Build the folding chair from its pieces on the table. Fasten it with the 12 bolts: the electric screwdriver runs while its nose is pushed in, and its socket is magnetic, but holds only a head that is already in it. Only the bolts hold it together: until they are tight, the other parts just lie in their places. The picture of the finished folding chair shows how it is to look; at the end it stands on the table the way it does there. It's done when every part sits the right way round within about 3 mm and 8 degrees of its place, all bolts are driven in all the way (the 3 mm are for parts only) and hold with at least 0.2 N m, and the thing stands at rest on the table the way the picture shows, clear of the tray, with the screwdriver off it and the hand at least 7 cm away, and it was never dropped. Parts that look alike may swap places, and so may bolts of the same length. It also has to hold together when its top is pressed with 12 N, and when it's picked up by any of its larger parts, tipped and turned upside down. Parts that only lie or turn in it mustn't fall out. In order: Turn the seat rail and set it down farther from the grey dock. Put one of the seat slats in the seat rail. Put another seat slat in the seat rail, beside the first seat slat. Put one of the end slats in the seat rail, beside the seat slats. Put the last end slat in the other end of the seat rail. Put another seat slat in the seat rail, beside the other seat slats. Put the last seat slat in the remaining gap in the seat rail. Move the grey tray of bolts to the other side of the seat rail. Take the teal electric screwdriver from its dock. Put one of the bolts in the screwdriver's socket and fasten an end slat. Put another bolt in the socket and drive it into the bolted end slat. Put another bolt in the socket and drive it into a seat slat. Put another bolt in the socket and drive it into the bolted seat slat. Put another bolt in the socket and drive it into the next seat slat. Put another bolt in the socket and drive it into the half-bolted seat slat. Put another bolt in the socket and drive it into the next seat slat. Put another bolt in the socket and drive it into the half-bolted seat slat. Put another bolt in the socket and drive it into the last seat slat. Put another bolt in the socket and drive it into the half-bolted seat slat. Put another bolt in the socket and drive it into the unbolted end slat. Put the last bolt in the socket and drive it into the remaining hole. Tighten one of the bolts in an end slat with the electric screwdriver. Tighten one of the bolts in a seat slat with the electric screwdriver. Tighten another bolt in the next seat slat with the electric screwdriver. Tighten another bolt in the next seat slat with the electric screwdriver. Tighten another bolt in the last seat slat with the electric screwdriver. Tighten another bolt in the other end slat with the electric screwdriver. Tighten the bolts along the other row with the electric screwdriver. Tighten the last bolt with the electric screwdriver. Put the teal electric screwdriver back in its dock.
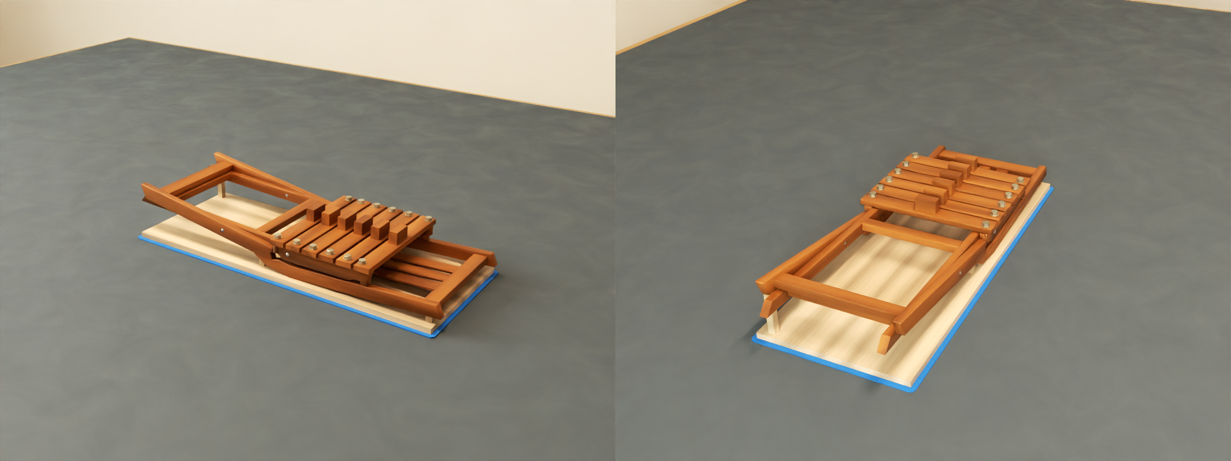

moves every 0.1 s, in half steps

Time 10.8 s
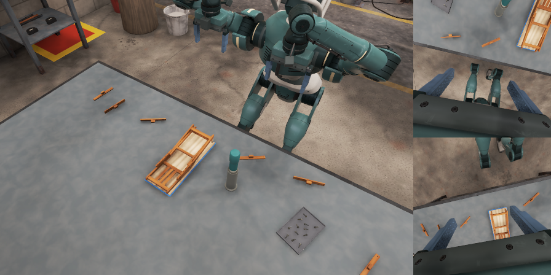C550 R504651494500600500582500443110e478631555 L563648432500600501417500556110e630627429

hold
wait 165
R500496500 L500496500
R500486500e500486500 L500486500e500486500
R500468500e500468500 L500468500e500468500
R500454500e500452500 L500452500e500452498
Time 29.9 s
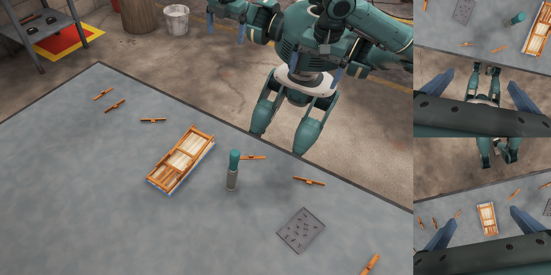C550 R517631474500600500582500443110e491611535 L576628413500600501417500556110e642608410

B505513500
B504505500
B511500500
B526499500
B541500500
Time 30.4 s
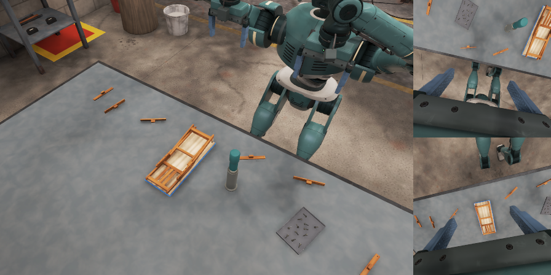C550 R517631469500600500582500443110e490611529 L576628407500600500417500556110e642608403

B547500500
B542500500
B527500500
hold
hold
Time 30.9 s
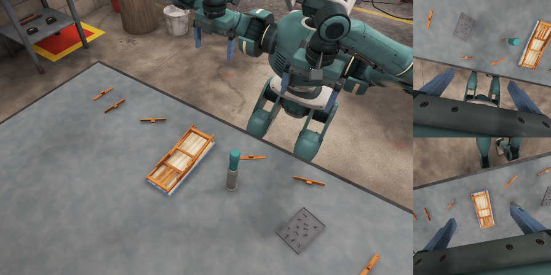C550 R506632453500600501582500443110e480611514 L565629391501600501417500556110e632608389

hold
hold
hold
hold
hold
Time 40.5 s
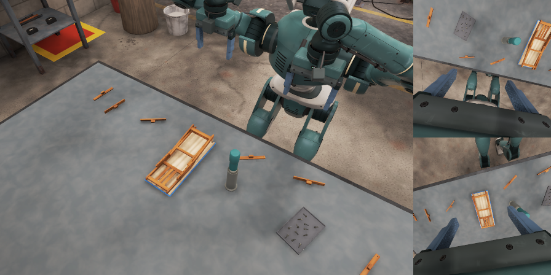C550 R507633454500600500581500441097e481611515 L566630392500600501416500554095e634608390

R481548480500530500460 L523550498504470499460e545496498
R474566473500542500460 L531570497505460497460e554502495
R469582468500550500460 L537586496507450497460
R468592464500556500464 L541594497507446495460
R466594462500558500500e489524492 L541600497507444495460e553536485
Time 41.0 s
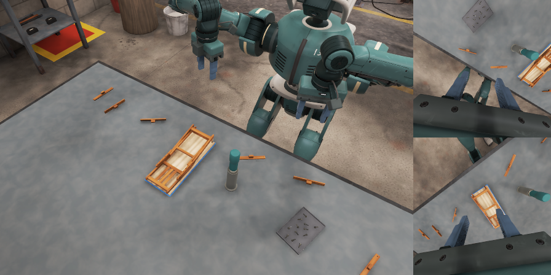C550 R500651447500600501553500415052e478617515 L575648392502600506402501519050e647611387

R466592464500558500500 L541598497507444495465
R466590464498558502500 L543596497505444493500
R466590464498556502500 L543596495505444493500
R464592461500558500500 L543600495506444491500
R464590461500558500500e495522471 L543598495506444491500
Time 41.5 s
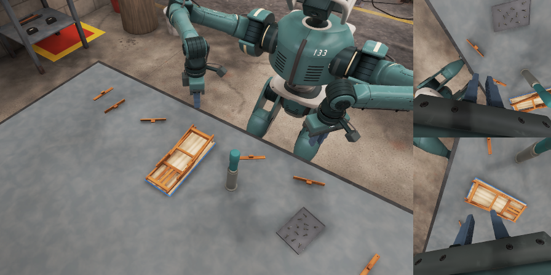C550 R491675437500600501503501400034e475624510 L586674391504599512405508469015e659621384

R464592461498556500500 L541598495506444491500
R466590464498556502500 L541598495504444490500
R468590464500556502500 L541600497504444489500
R469590466500550500500 L543600497504444489500
R476588474498540500500e501530470 L543598495504446489500
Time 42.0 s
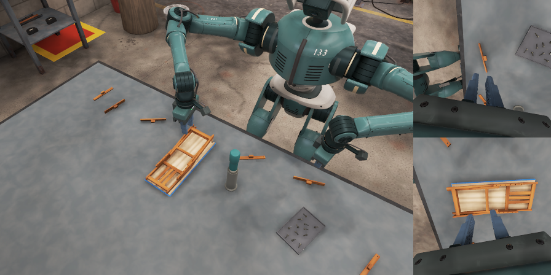C550 R482699427500600501455501411034e475632500 L597701390506598519434518427015e667632383

R483582483498528500500 L541594497504448487500e520532501
R492570490498516502500 L539592499502452488500
R495556495 L533586500502460490500
R500538498500502500500 L526572504501472492500
R500522498500500500500 L517554505501482494500e505534497
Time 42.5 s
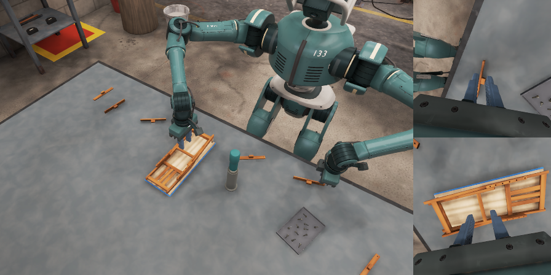C550 R480716425500600500443500418034e475639496 L606724390508597524469525408015e671641382

R498510500 L508534503
L504520503500496500500
hold
hold
hold
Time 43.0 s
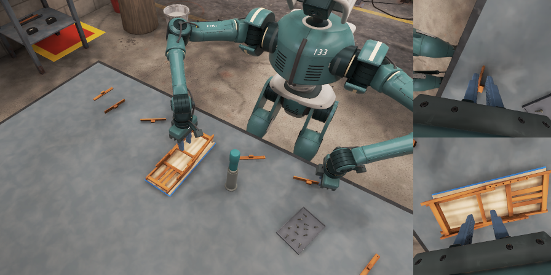C550 R480717425500600500443500418034e475638495 L607729391508597525473526407015e671645382

hold
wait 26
R500506502
R500514502
R497528504
R495536503
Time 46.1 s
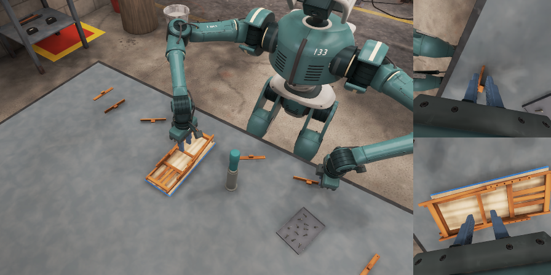C550 R480720425500600500443500418034e475640495 L607729391508597525473526407015e671645382

R495540503
R498540502
R500538502
R500534500
R498524500
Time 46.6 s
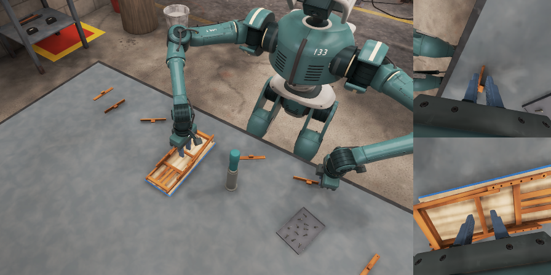C550 R479730425500600500443500418034e475645494 L607729391508597525473526407015e671645382

R498516500
hold
hold
R502500500500500500466
hold
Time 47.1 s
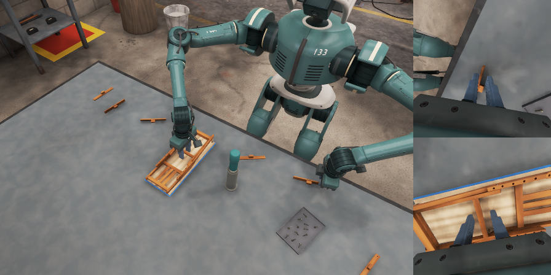C550 R479732425500600500443500418031e475646493 L607729391508597525473526407015e671645382

R500500500
hold
hold
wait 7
R498498498
R498492498
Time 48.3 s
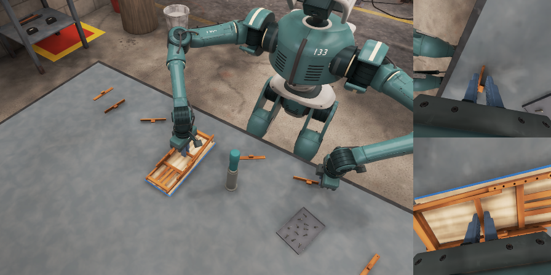C550 R479732426500600501443500418010e475646493 L607729391508597525473526407015e671645382

R498482498
R498468500498498500500
R501460504500494500500
R506462513500484500500
R511470520500470500500
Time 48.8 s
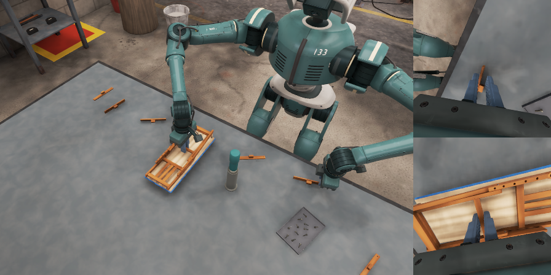C550 R479725427500600500447500415010e474642496 L607729391508597525473526407015e671645382

R513480531500456500500
R516490539500446500500
R519496544500438500500
R518498546500434500500e493494539
R518498546500434500500
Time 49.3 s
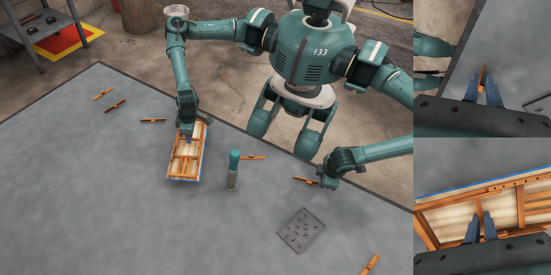C550 R483722437500600500494500400010e472641506 L607729391508597525473526407015e671645382

R520498546500434500500
R520500546500434500500
R520500546500434500500
R520500548500434500500
R520500546500436500500e500498536
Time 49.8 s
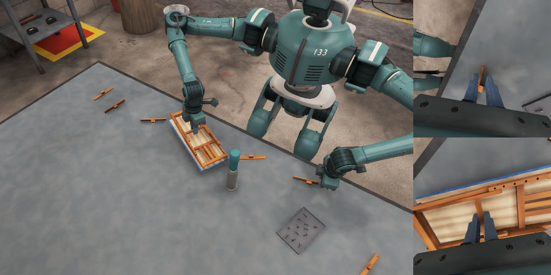C550 R489722449500600500553500415010e471642517 L607729391508597525473526407015e672645382

R517504542502442500500
R515510533500452500500
R512520526500464498500
R507526517500476498500
R503530507
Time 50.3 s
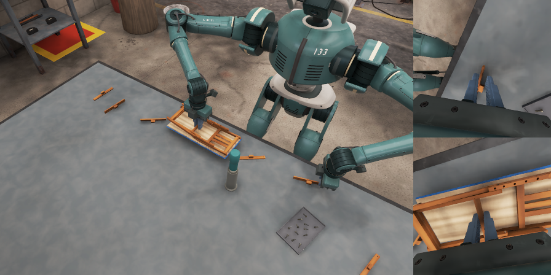C550 R492726457500600500582500442010e471643523 L607729391508597525473526407015e671644382

R500530502
R500522500500500500500
R500514500
R500508498
R500504498
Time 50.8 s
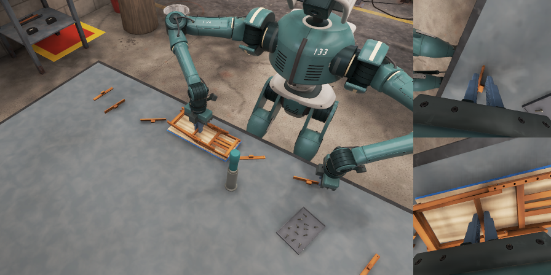C550 R492731457500600501582501443010e470645521 L607729391508597525473526407015e671644382

R500502500
R500502500498498500516
hold
R500502500500500498500
hold
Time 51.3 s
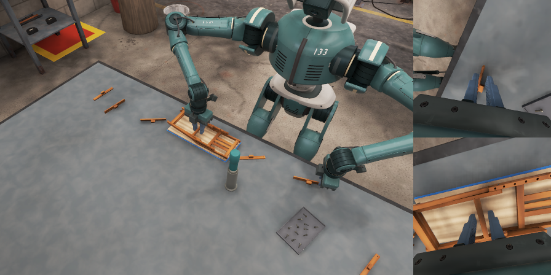C550 R492732457500600500582500443026e470645521 L607729391508597525473526407015e671644382

hold
hold
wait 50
R500494500 L500502502
R500488500 L500506502
R500476500 L501514504
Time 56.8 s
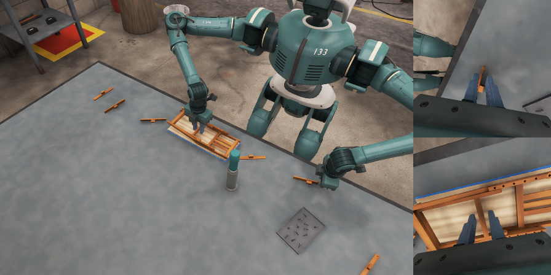C550 R492731457500600500582500443026e470645522 L607729391508597525473526407015e671645382

R500466500 L503520507500502500500
R500460500 L503522509
R500460500 L503522509
R500464500 L501518506
R500474500e503486507 L501514504
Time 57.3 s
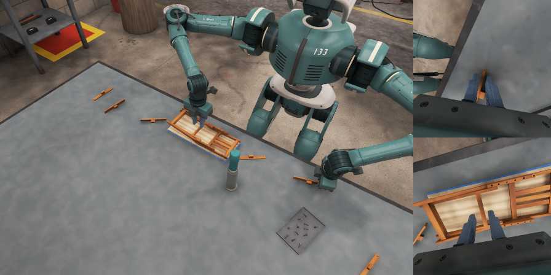C550 R492721457500600500582500443026e471642525 L608734393508597525472526408015e670647382

R500486500 Le498502500
R500494500 L500502500
hold
hold
R500500500 L500500500500500500484
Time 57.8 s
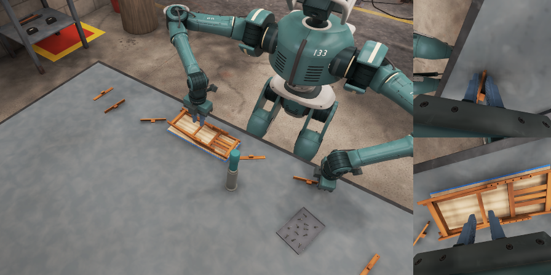C550 R492719457500600500582500443026e471640525 L608735393508597525472526407015e670647382

hold
hold
hold
hold
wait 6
R505492495498506498500 L500494498
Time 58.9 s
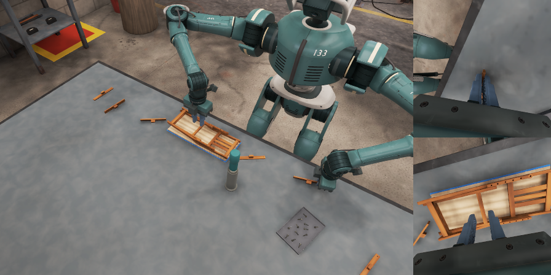C550 R492719457500600500582500443026e471640525 L608735393508597525472526407004e670647382

R510480488497512495500 L499486496
R518462477493522491500 L497472495
R526446468493532484500 L495460495500502500500
R535428459492544478500 L486442498501508504500
R540418454492550476500 L476430498502516511500
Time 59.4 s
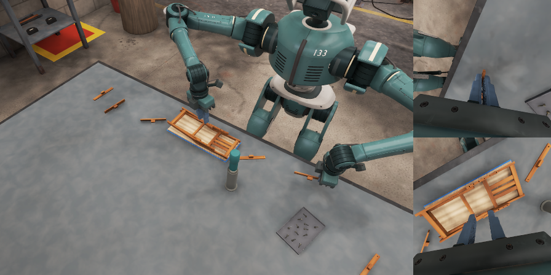C550 R499706449512599492562487423026e471638524 L606725392506597525468525409004e672644382

R543410451493554472500 L459420501505526519500
R543410449495554471500e504472487 L445418503506536525500
R541410448495552469500 L432422506505546531500
R541412448498552467500 L426426507504552537500
R541412448500552465500 L419428508501556541500e475484494
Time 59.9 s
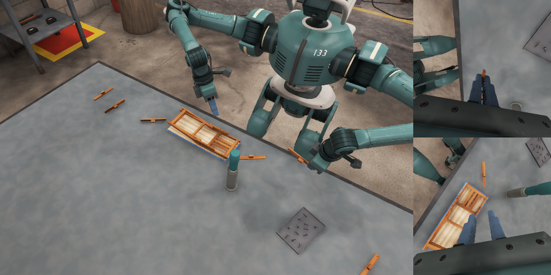C550 R510683436531593479514473405026e473632521 L589704393490595529431515429004e669640382

R541410448502550464500e508472477 L415430508499556542500
R543410451505548462500 L413432507496556544500
R543408451507546461500 L411432509494558546500
R543410451509546461500 L411434509492558547500
R541410448511544459500e513468472 L409434509488556549500
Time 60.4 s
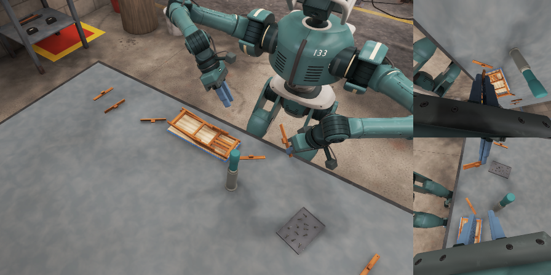C550 R521659423549581467465483408026e475625514 L566686395469589535406478473004e660637379

R543426451510538463500 L412432507485554550500
R542444455509530469500 L413432507483552550500
R542474459506522477500 L413430507479550549500
R539500462505514485500 L415432508478548547500e452498496
R535522472501506492500 L426436507478540543500
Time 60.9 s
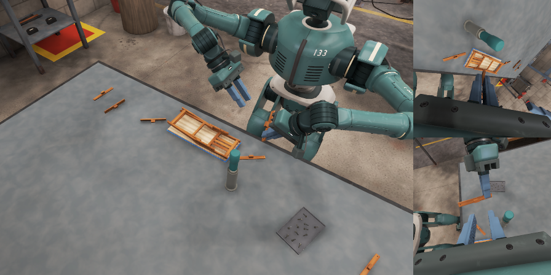C550 R532650412558572461444500417026e478620506 L544669397450577539423439521004e647638378

R530530479501502496500 L438444504481534537500
R523526486 L453458502485524528500
R516518491 L469474501491516519500
R507510495 L484488501494508511500
hold
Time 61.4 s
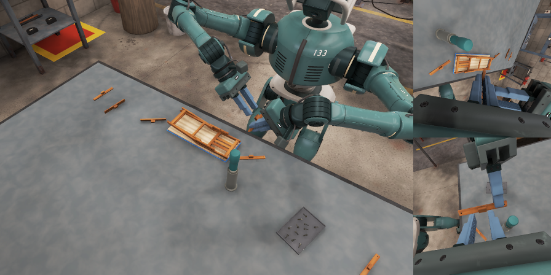C550 R536655409558571460443500418026e478621501 L535661398442571540441429539004e640638377

hold
R500498500
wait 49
R502502498
R505504497
R507508493502500498500
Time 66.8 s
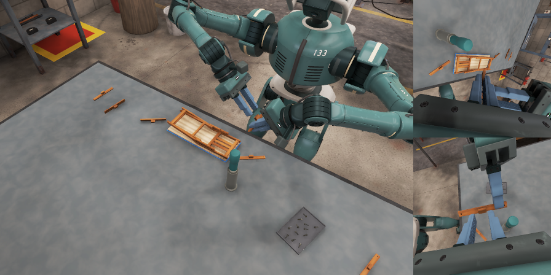C550 R537655409558571460443500418026e478621501 L535661398442571540441429539004e640639377

R512510490
R514514488
R516514491500500498500
R513514494
R507510495
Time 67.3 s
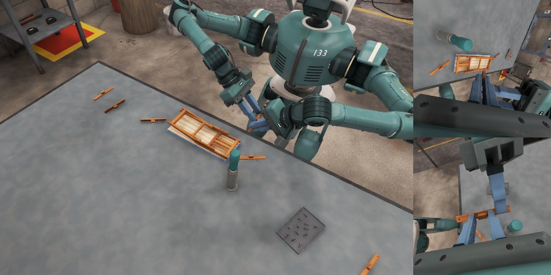C550 R540659406559570461443502418026e479622497 L535661398442571540441429539004e640639377

R503506496
hold
hold
R500500500500500500486
hold
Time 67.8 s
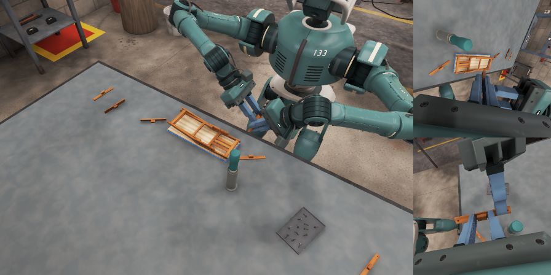C550 R540659406559570461443502418020e479622497 L535661398442571540441429539004e640639377

hold
hold
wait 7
L500500500500500500520
hold
hold
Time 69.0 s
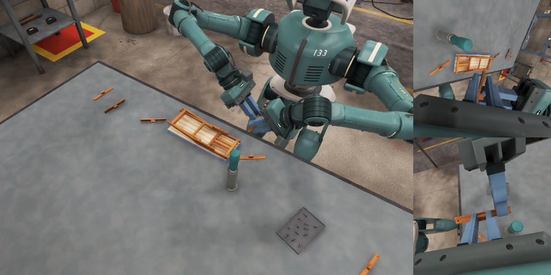C550 R540659406559570461443502418017e479622497 L535661398442571540441429539019e640639377

hold
L502498500
L505494497
L512488492
L519480485
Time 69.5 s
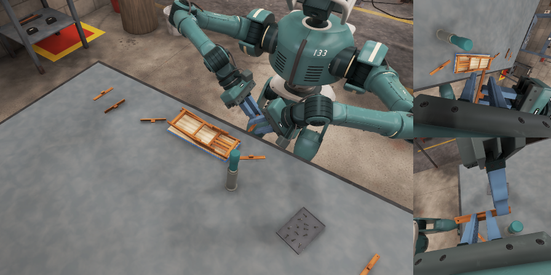C550 R540659406559570461443502418017e479622497 L536660397442571540441429539024e641638377

R500502502 L528478478500498498500
R495510507503500505500e501492504 L540486468503494492500
R487520514505500507500 L552500460504490487504
R477536526508500512500 L560522449503484482500
R467552539511500516500 L564540444504480478500e544500504
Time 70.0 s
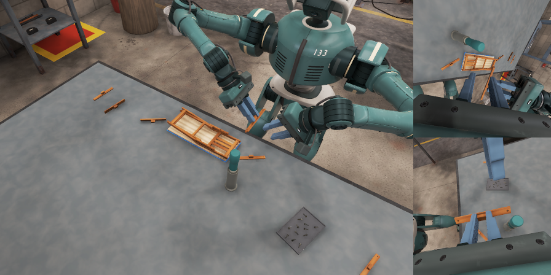C550 R538664409556574463443502418017e479621499 L547658388445574538433434533028e649637378

R457564549515500521500 L567552441506478475500
R452572557516500525500 L568554437506476475500
R449576562516500527500e497496532 L570558435504476474500
R447576562518498527500 L572558435502474474500
R447576562518498525500 L570560435502474474500e531504507
